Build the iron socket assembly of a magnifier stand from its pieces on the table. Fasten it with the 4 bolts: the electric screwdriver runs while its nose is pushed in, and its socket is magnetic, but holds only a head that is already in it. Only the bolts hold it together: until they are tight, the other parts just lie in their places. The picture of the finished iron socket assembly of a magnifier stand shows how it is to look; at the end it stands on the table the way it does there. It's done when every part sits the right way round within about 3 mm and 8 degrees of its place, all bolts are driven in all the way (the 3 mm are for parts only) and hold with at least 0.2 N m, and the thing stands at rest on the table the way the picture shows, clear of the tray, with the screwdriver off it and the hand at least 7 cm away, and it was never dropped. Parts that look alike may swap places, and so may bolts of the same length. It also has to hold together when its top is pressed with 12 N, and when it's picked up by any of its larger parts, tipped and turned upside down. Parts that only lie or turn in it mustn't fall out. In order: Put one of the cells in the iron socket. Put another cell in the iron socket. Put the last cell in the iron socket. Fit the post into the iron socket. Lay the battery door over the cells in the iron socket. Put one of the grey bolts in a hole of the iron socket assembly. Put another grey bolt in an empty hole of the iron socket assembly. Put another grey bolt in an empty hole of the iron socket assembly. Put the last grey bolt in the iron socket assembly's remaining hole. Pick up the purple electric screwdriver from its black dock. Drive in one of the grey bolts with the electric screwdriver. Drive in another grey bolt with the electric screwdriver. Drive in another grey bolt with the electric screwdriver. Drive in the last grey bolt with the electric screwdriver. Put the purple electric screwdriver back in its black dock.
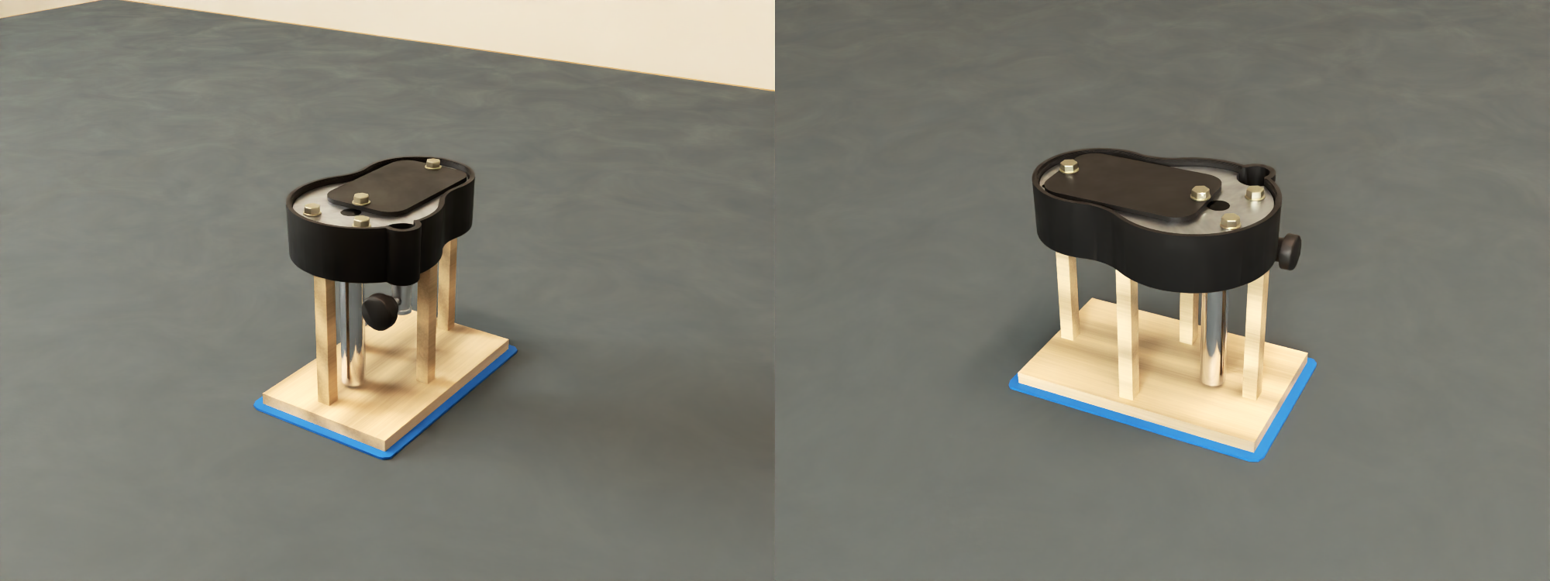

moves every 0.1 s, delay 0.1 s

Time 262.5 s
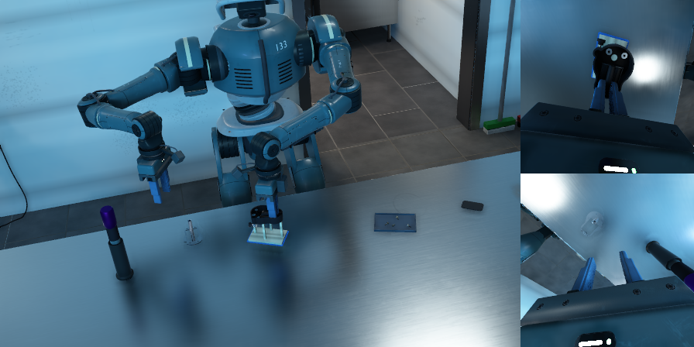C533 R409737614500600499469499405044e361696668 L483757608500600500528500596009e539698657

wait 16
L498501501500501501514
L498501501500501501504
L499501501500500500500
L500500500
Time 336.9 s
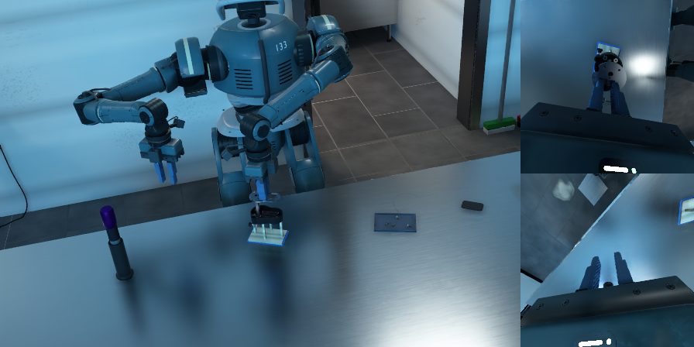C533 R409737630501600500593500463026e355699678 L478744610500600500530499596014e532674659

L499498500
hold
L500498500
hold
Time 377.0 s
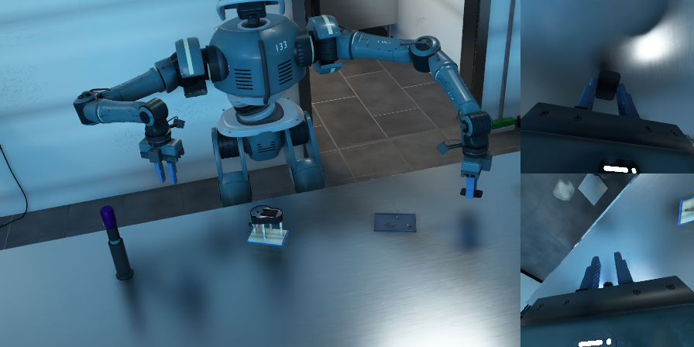C533 R409737630500600500593500463026e355699678 L619763623499600499542501591035e602687694

Re499497501 L448492493500498500500
L445496494e494490493
L446496496500499501500
L445493495500498501500
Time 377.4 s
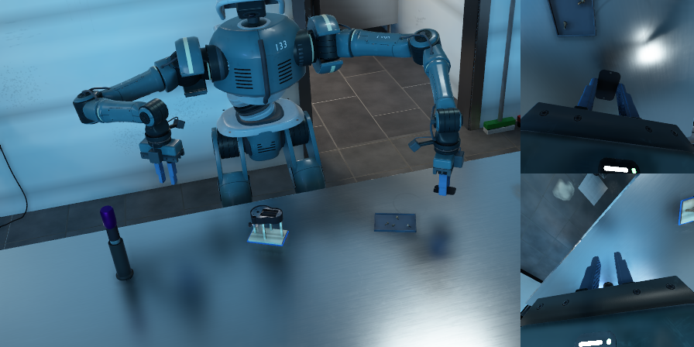C533 R409737630500600500593500463026e355698678 L598758621500600500540500592035e601682693

L445496496
L445496495500499500500
L445495495500499500500e483491481
L446495495500498501500
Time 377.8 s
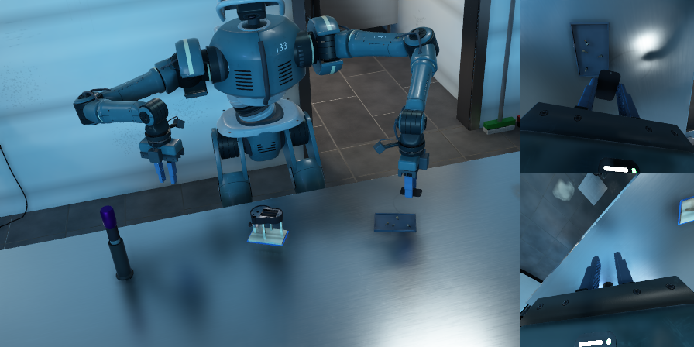C533 R409737630500600500593500463026e355699678 L575755619500600500538500593035e596679687

L447496494500498501500
L447496495
L445495495500499500500
L445495495500498500500
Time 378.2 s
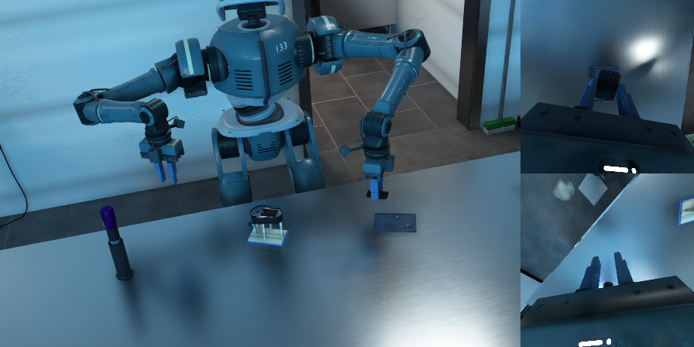C533 R409737630500600500593500463026e355699678 L551753616499600500536500593035e587676678

L445495495e468494478
L445494495500499501500
L446494494500498500500
L447496495500498500500
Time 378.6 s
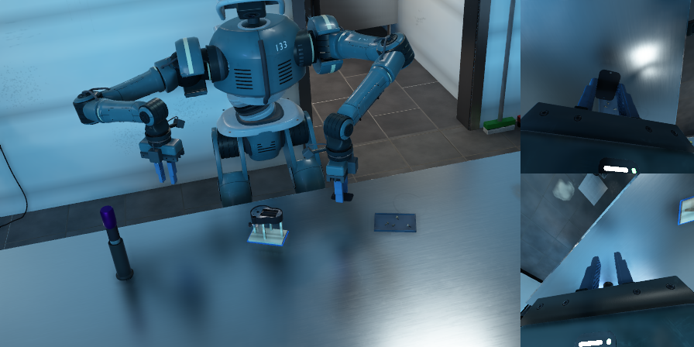C533 R409737630500600500593500463026e355698678 L527751614500600500534500594035e573674669

L447496494
L446495494500499501500
L444494494500498501500
L444495495500498500500e451501491
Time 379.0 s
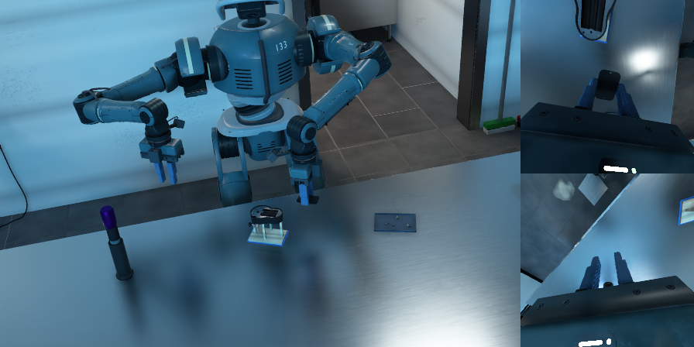C533 R409737630500600500593500463026e355698678 L503749611499600500531500595035e556675661

L449499496
L462505496499499500500
L476510497
L489511498
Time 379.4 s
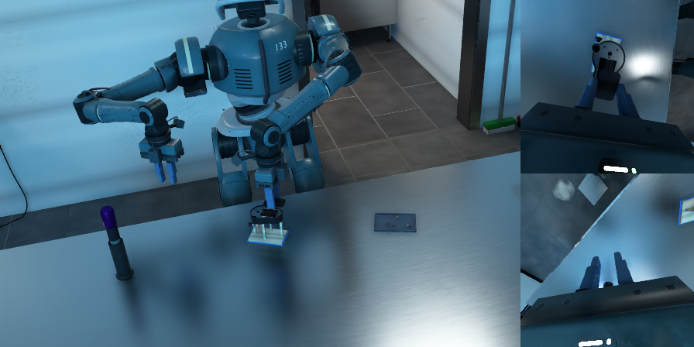C533 R409737630500600500593500463026e355698678 L482749609500600501529499596035e536678658

L497509500
L501505500
hold
hold
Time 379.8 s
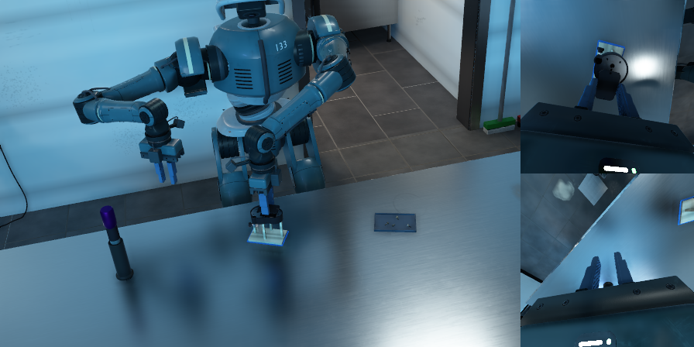C533 R409737630500600500593500463026e355698678 L479752609499600500529500596035e534680658

hold
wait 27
L500502501
L500504502
L500506502
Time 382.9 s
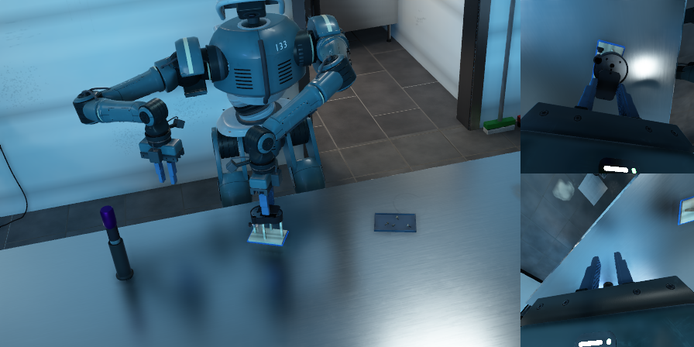C533 R409737630501600500593500463026e355698678 L479753609499600500529500596035e534680657

L500506501
L500504501
L500502500
L500501500
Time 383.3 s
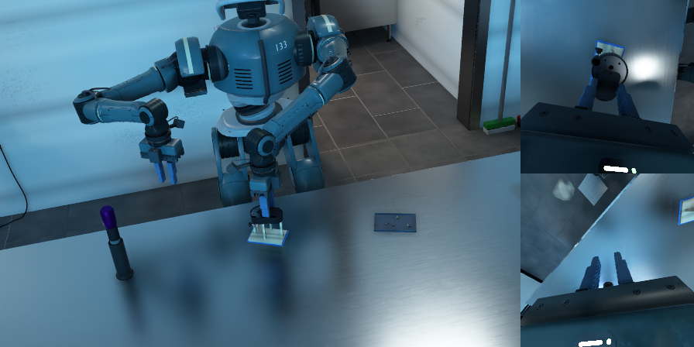C533 R409737630501600500593500463026e355698678 L479755610499600500529500596035e534681657

hold
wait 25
L500502500499500500500
L500503500
hold
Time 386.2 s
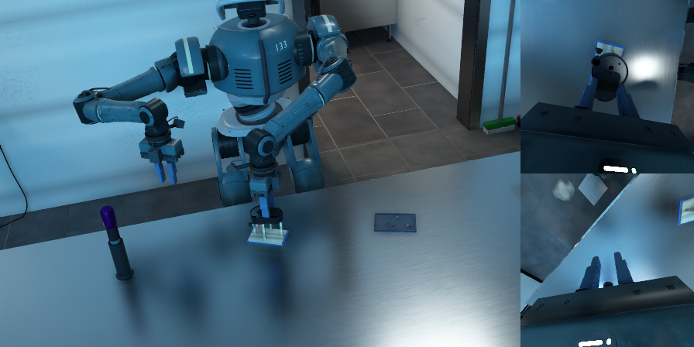C533 R409737630501600500593500463026e355698678 L479755610499600499529501596035e534682657

L500501500
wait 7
L500501500500500500515
L500501500500500500506
hold
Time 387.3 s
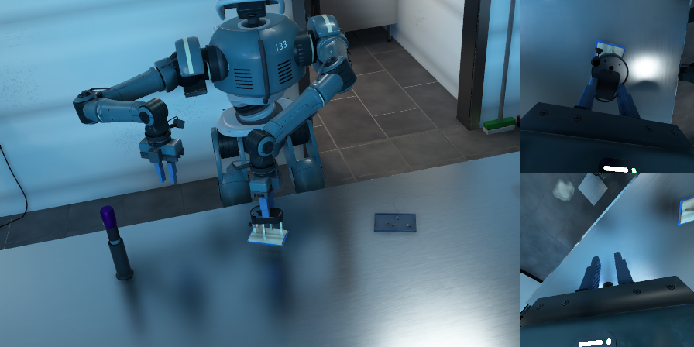C533 R409737630501600500593500463026e355698678 L479756609499600499529501596040e534682657

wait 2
L501498500
L501495500
L500489499
L499485499
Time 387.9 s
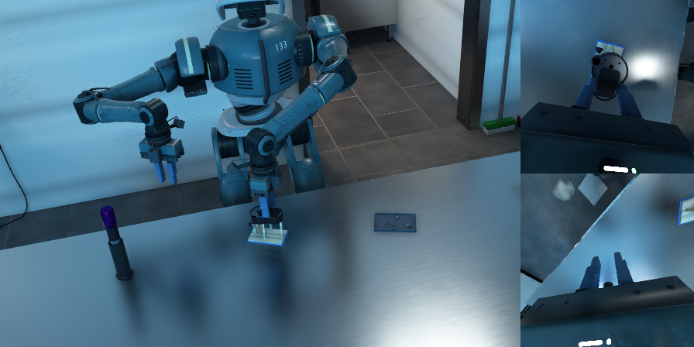C533 R409737630500600500593500463026e355698678 L480754610499600499529501596040e534681657

L499483499
L500483500500500500529
L500488501
L500492501
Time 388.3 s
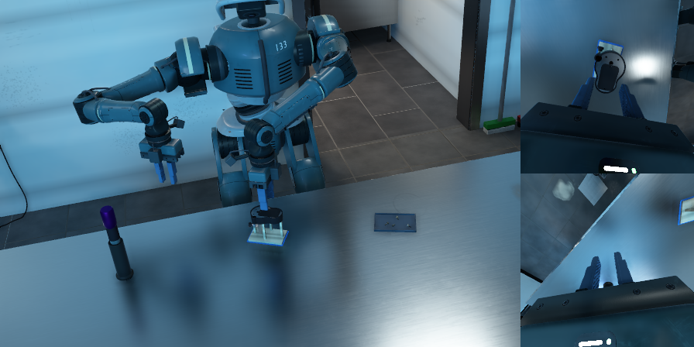C533 R409737630501600500593500463026e355698678 L479747609499600499529501596050e535678658

L500496500
hold
hold
hold
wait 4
